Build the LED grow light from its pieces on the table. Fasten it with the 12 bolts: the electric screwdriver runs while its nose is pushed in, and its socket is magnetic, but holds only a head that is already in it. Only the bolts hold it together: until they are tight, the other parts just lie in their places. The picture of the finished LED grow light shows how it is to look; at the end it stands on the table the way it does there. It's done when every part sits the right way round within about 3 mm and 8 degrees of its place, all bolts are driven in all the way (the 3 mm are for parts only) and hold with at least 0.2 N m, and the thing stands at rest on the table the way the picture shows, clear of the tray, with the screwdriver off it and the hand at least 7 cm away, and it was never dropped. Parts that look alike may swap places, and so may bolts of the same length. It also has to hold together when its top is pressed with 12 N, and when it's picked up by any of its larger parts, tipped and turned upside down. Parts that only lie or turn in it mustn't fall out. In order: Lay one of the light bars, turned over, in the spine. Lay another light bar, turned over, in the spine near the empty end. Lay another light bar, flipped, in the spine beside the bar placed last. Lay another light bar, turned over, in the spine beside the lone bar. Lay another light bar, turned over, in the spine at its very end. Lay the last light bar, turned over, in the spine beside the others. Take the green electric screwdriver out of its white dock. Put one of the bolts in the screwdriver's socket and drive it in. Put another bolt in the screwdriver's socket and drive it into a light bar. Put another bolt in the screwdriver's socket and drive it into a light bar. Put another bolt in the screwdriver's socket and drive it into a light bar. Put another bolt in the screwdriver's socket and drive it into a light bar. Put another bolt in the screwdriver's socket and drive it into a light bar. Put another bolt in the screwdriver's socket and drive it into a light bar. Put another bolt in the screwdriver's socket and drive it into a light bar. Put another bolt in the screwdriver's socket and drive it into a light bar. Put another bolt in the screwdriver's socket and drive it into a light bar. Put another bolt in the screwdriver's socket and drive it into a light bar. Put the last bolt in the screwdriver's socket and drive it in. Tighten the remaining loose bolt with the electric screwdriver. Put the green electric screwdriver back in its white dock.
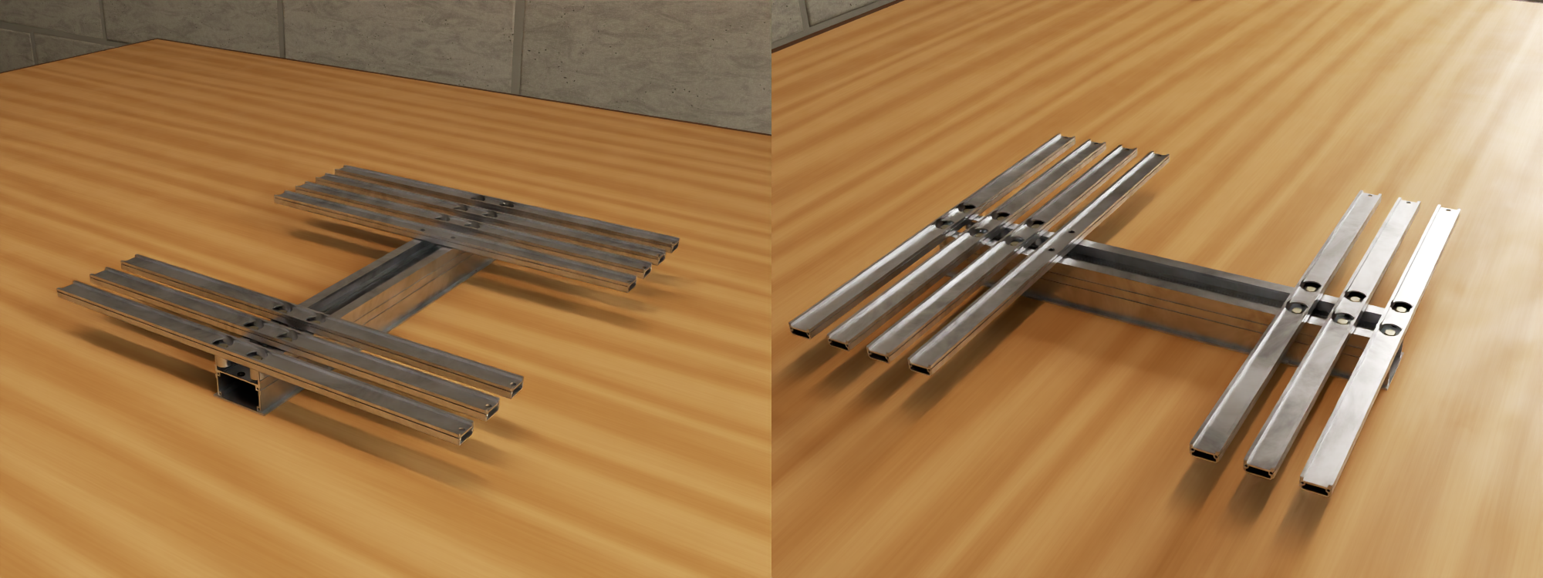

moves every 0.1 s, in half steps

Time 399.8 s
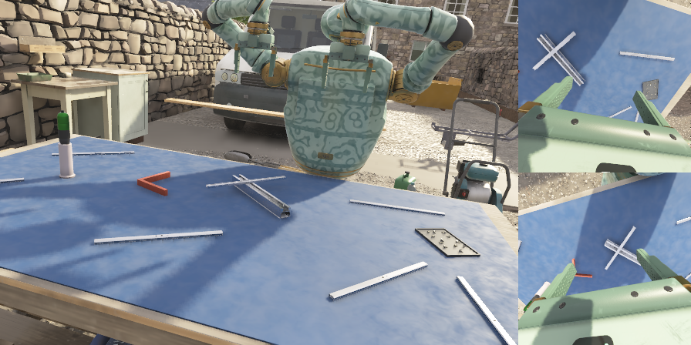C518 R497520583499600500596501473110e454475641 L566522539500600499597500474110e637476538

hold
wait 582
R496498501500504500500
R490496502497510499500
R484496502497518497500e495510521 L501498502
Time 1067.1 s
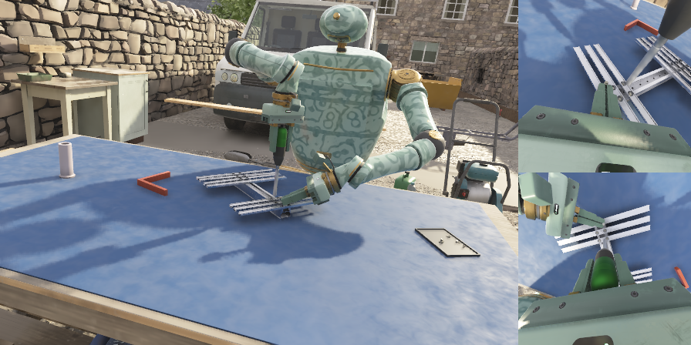C518 R520566514502600500411502454035e484503576 L526600502414551507507499600002e635557533

R520498512500532500500 L511492506
R514500509500524500500 L516496509
R509502507500516500500 L515498511
R506506504500508500500e504498499 L510498509
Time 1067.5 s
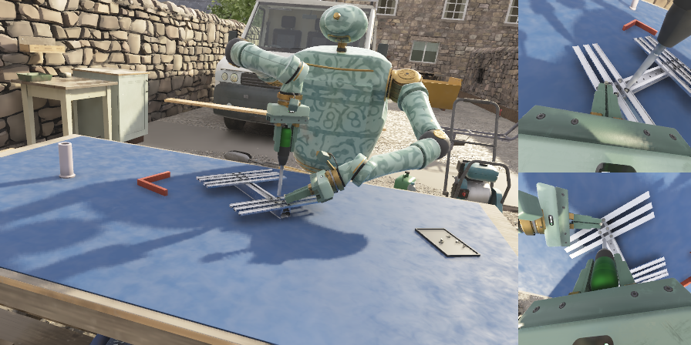C518 R524567516502600500404502472034e484504576 L529599504414551507507499600002e639557533

R503508503 L506500504500502500500
R501504502
R499500503500500500500
R498498501 L499498503
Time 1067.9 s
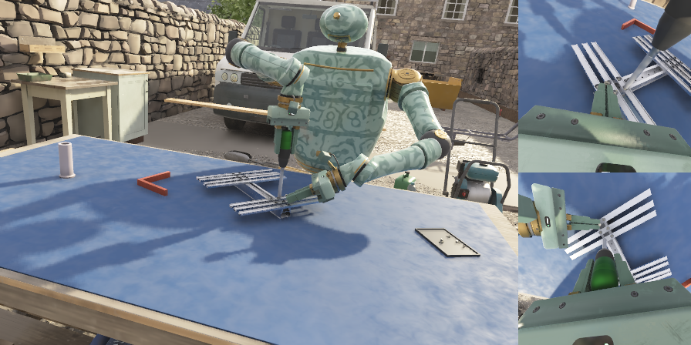C518 R524568516502600500404502473035e484504576 L530599504414551508508499600002e639557533

hold
hold
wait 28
R503500501 L501500502
R503504501 L501504502
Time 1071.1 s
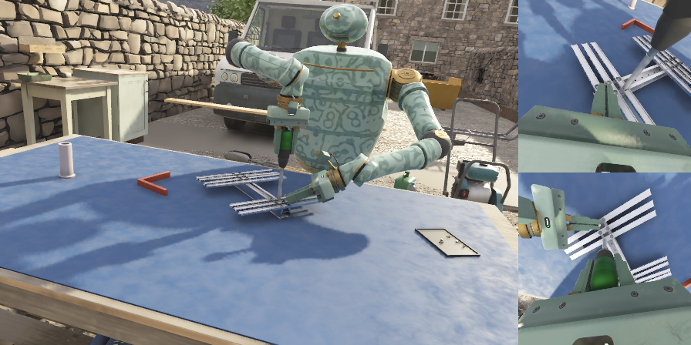C518 R524568516502600500404502473034e484504576 L530599504414551507508499600002e639557533

L500510500
R501500502 L500514500
R499500503 L501510502
L501504502
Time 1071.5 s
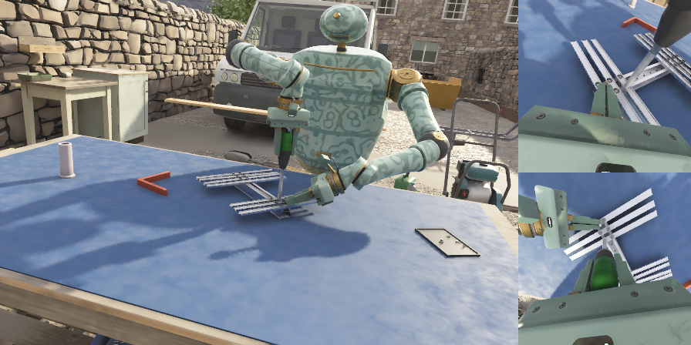C518 R524569516502600500404502473034e484504575 L530601504414550508508499600002e638558534

hold
R501500504
R501502502
R500506500
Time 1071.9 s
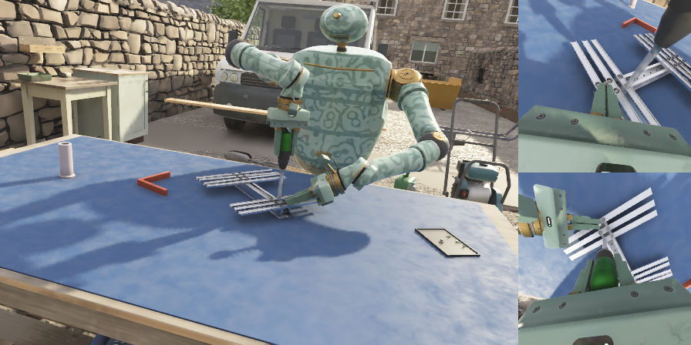C518 R524570516501600500404501473035e484504575 L530601504414550507508499600002e638558534

R500510500
R500508500
hold
R500506500
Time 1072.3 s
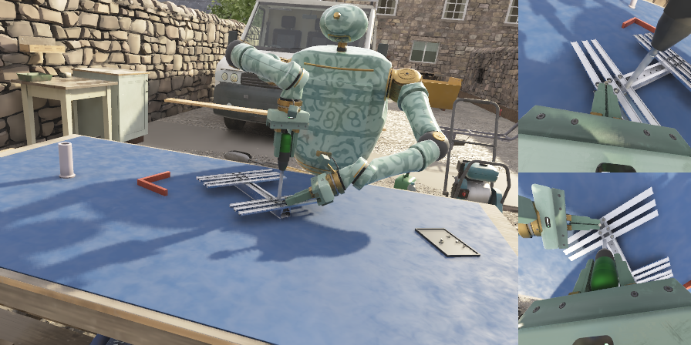C518 R524571516501600500404501473034e484505575 L530601504414550507508499600002e638558534

hold
R501506502
hold
hold
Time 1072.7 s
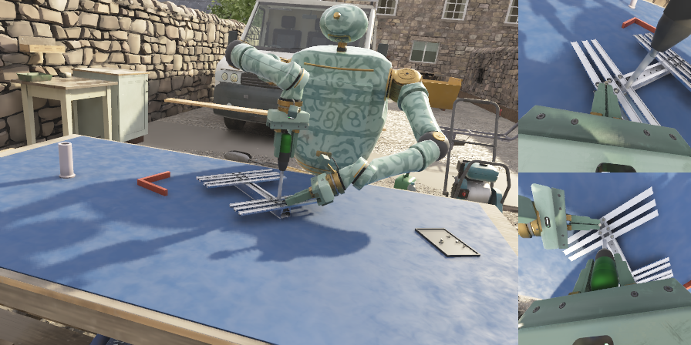C518 R524571516501600500404501473035e484505575 L530601504414550507508499600002e638558534

hold
hold
hold
hold
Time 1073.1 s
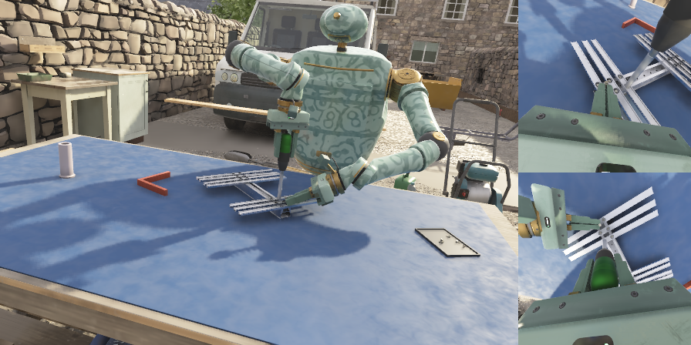C518 R524571516501600500404501473034e484505575 L530601504414550507508499600002e638558534

hold
hold
hold
R500506500500502500500
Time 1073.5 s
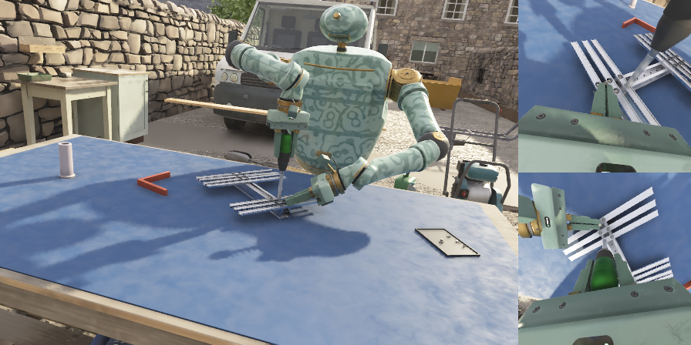C518 R524571516501600500404501473035e484505575 L530601504414550507508499600002e638558534

hold
hold
hold
hold
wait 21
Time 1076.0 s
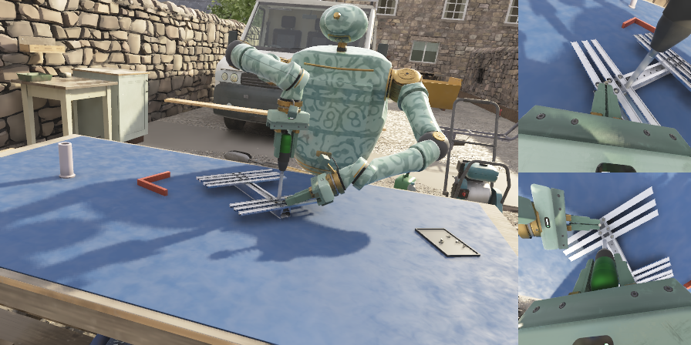C518 R524571516501600500404501473034e484505575 L530601504414550507508499600002e638558534

hold
hold
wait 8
R500502500
R500498500
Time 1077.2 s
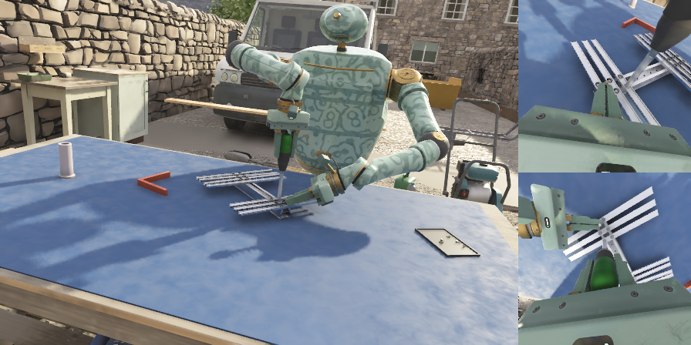C518 R524571516501600500404501473034e484505575 L530601504414550507508499600002e638558534

R500494500
R500492500
R500486500
R500478500
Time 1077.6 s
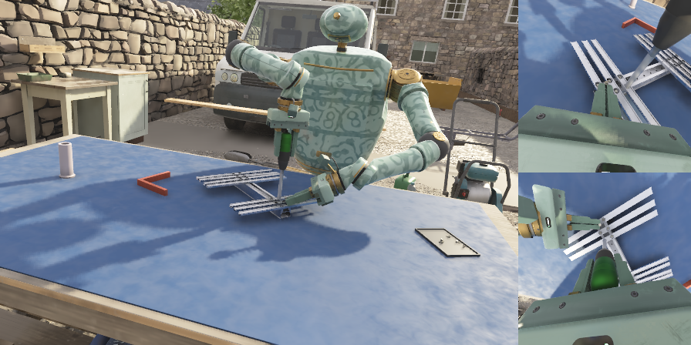C518 R524569516501600500404501473034e484504575 L530601504414550507508499600002e638558534

R500464500
R498450501499502498500
R492446495496506489500 L501502502
R482452488490514480500 L501498502
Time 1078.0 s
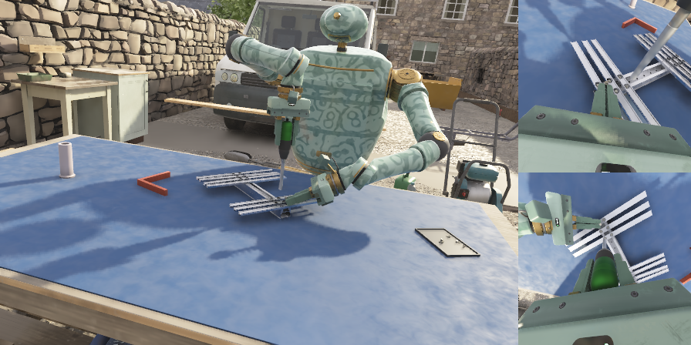C518 R523560516505600499403504475035e483500577 L530601504414550507508499600002e638558534

R472472479487520471500 L500492500
R470494477486524463500 L500484500
R476510482488520468500 L501484502
R487516488492514479500 L501488502
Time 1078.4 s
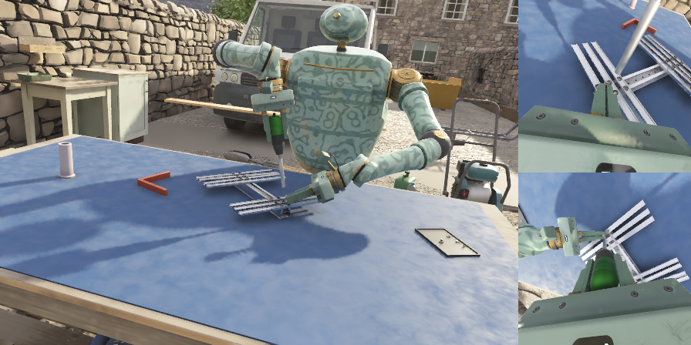C518 R517558511526596487404525489035e472506583 L530599504414551507508499600002e639557533

R498514494496506491500
R504510499499502496500
L501498502
hold
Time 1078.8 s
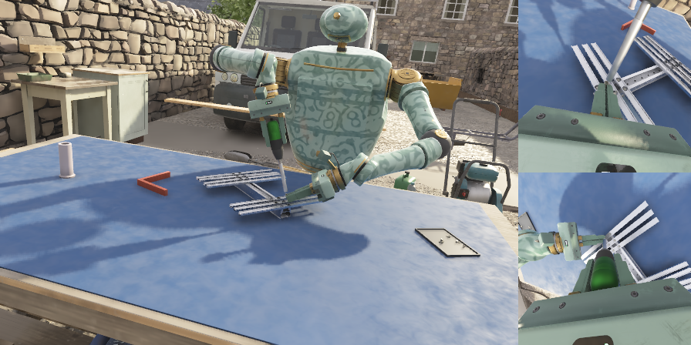C518 R517561510530594485405529491035e471509583 L530598504414551508508499600002e639556533

hold
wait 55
R501498502
R503502501500502500500
R505504502501502502500
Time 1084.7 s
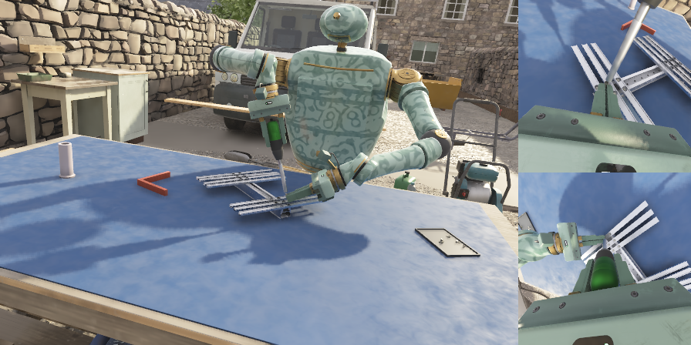C518 R517561510530594485405529491034e471510583 L530598504414551507508499600002e639556533

R505504502
R503500501
R500500500
R499498498
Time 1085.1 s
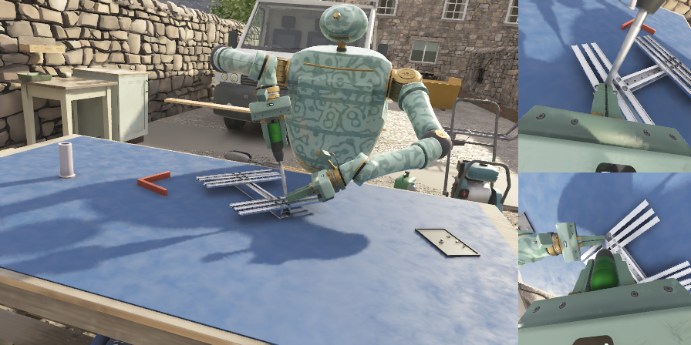C518 R518563510529594485404528492034e471510583 L530599504414551507508499600002e639556533

R499498498
R499498496
R500498494504500500500
R498498488509498501500
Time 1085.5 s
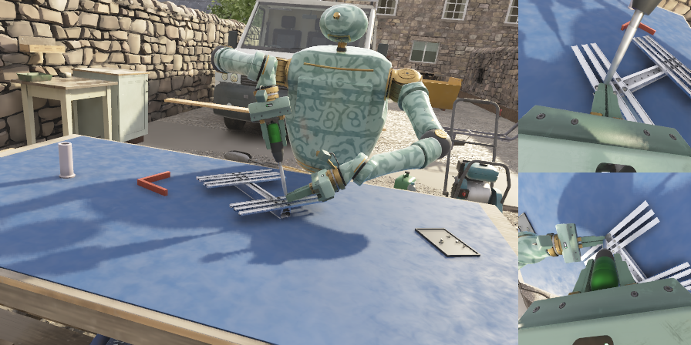C518 R518563509530594486405529492034e473510582 L530598504414551507508499600002e639556533

R501498485511496500500
R501498487511496500500
R499498487511498500500
R498498490508498499500
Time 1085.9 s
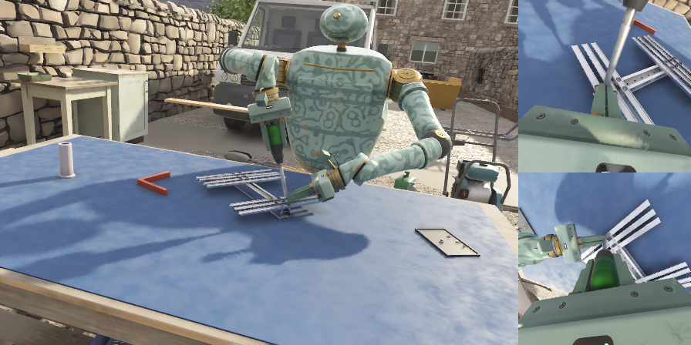C518 R518563506530595495405530492034e480510577 L530599504414551507508499600002e639556533

hold
hold
hold
hold
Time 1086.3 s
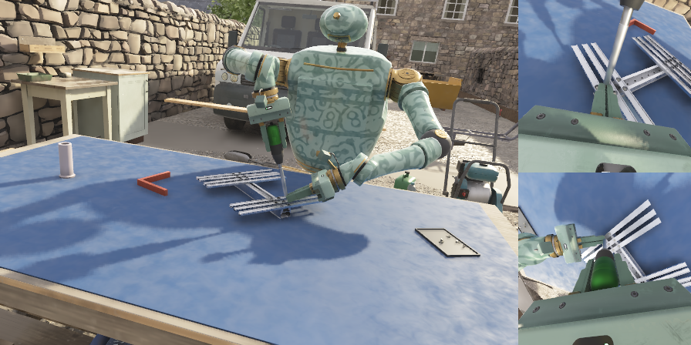C518 R517563505531595498405531492034e482510576 L530599504414551507508499600002e639556533

hold
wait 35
L501496502498500501515
L501498502498500501508
L501500502500500500500
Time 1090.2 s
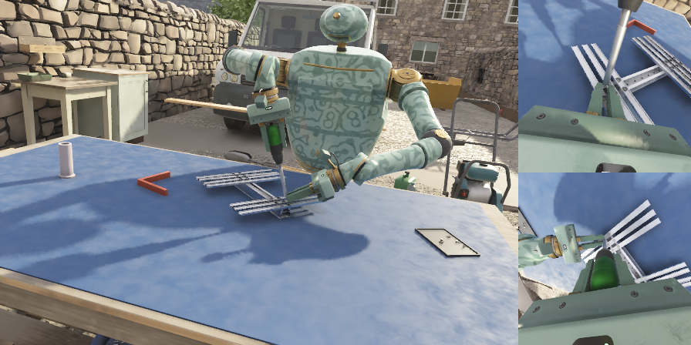C518 R517563505530595498405530492034e482510576 L530598504414551507508499600009e639556533

hold
hold
R501494502 L503496501
R499490503 L508494499
R497484503 L519488499
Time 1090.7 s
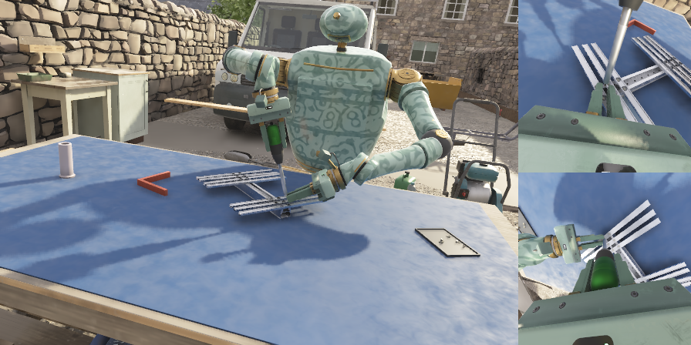C518 R517563505531595498405530492034e482509576 L530598504414551507508499600009e640556533

R495480504 L530482499502498499500
R492482514501500502500 L544484496509494495500
R489488528501500504500 L554492496517490489500
R483494550500500506500 L573498493529480480500e551456493
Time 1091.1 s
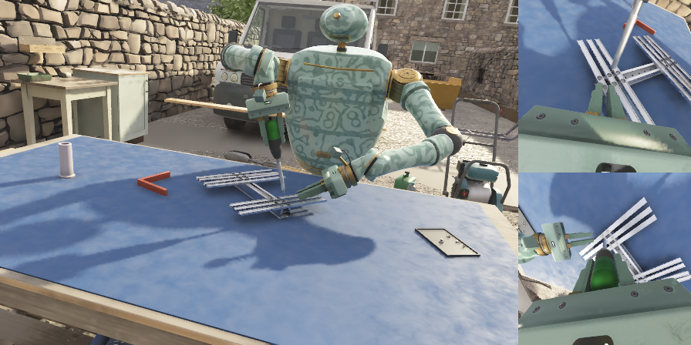C518 R515560508529596498405529493035e479507578 L539596503416554507503492600009e648552532

R477494569499500509500 L589502491540470471500
R474494583497500510500 L602502491545462467500
R472496588500500511500 L609506492546456465500
R470496589500500511500 L610506490546452465500
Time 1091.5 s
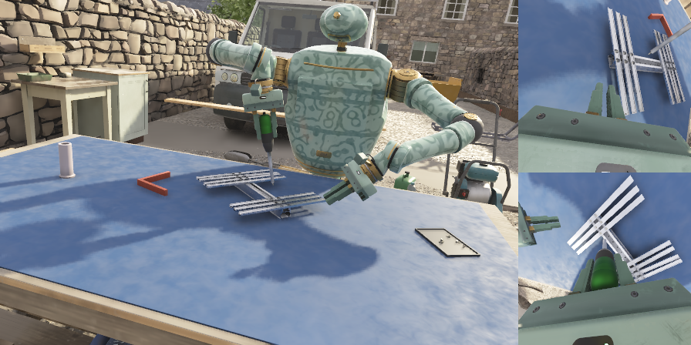C518 R510559524522598496403521493035e465504590 L560596501428570505472465589009e661541532

R469496587500500511500 L609506488545450466500
R469496587500500511500 L609506488540450465500
R471496586501500513500 L610504490538448464500
R471496586501500513500 L612504489534444465500
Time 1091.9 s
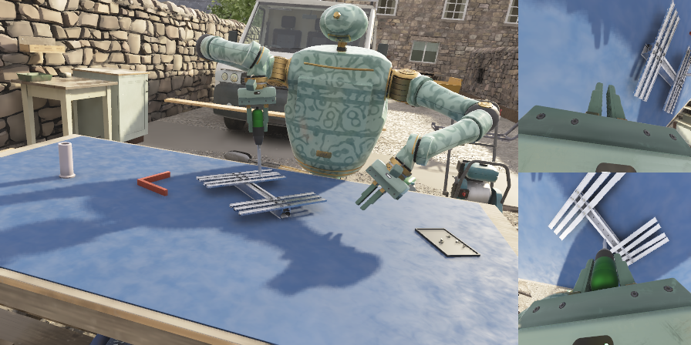C518 R503559542513599495401513493035e455502603 L583597498446584505433453557009e671532534

R472496584500500511500 L610506490529442465500
R476502571501500508500 L611506487527440464500
R482510552500500506500 L609504488523438465500
R488522530 L611504487521436466500
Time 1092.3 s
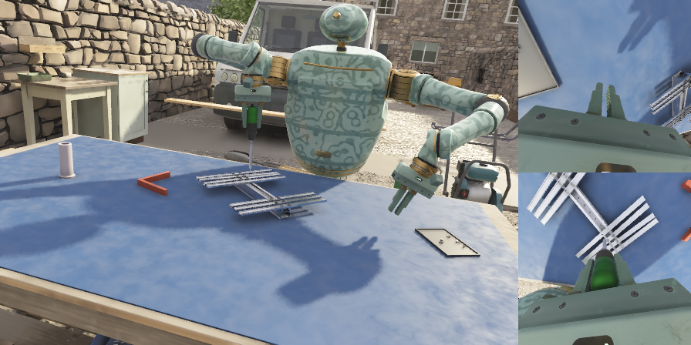C518 R498560557507600494400506493034e449501615 L606598496466594503407466512009e679527538

R497530514501500502500 L612504489517436466500e525476516
R500526504 L610504490511436468500
R500516500 L610504490509436467500
R500506500 L597508490506442470500
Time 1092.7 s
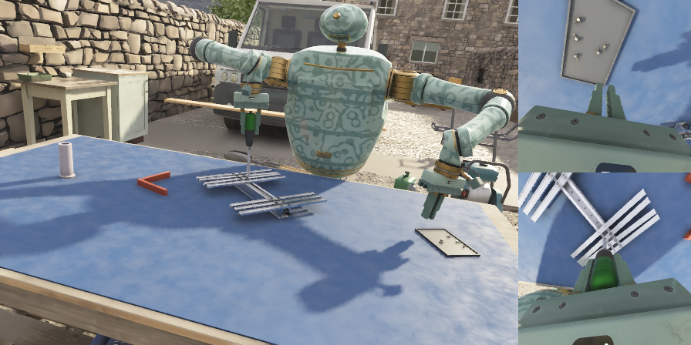C518 R498566558506600495400505493035e448504615 L629600493488599502407489465009e684523542

L576518492501454476500
L549530494501472485500
L523538498499486492500
L508532499
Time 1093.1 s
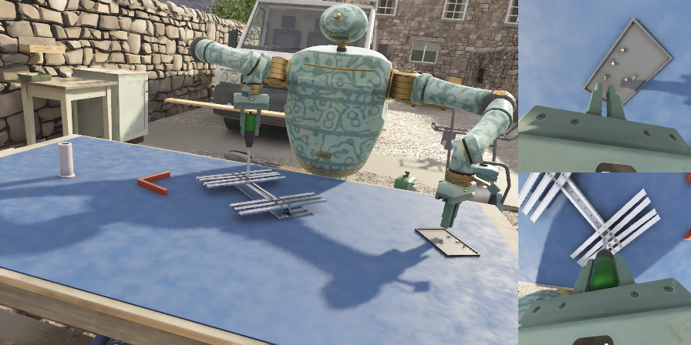C518 R498566558506600495400505493035e448505615 L640606491499600501418500443009e685525543

L503518501
L503508501
hold
hold
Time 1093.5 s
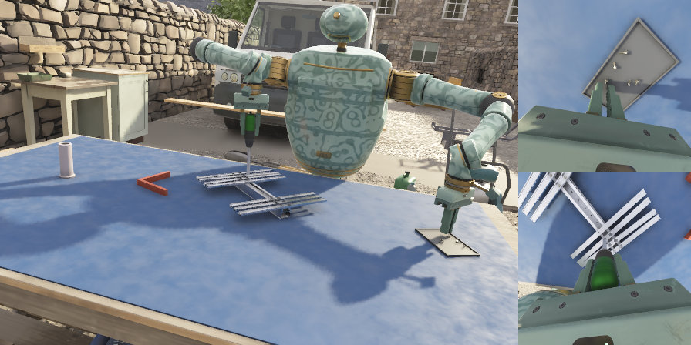C518 R498566558506600495400505493034e448505615 L640609491500600500418500443009e684526543

hold
hold
hold
hold
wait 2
